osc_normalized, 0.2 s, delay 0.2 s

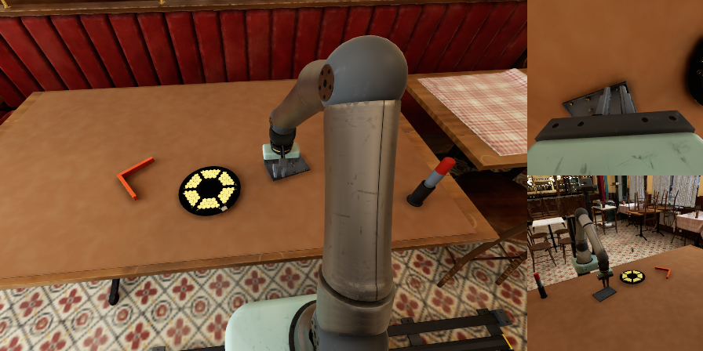R 527 25 30, 0 0 -100, 3 100 0, 16. Base. Camera 9 141 652, 63 -7 -77, -12 -99 0

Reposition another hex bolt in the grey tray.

[0.044, -0.058, 0.047, 0.000, 0.000, -0.131, 0.80, 0.000, 0.000, 0.000]
